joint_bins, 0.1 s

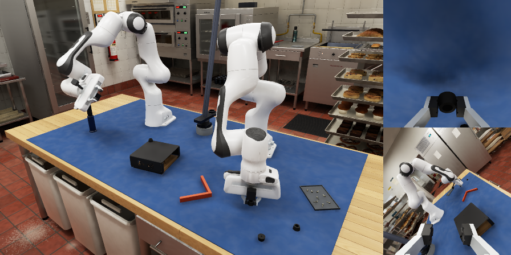R joints 9 5 -24 135 79 102 -96, 521 -262 336, 0 100 0, 71 0 -71, 38. L joints 3 23 -22 143 31 17 -23, 475 545 41, 1 0 -100, -40 92 0, 23. Camera 1257 891 717, -72 -57 -40, -61 79 -3

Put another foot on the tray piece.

128 128 128 128 128 128 128 121 135 121 128 135 123 126 129 54
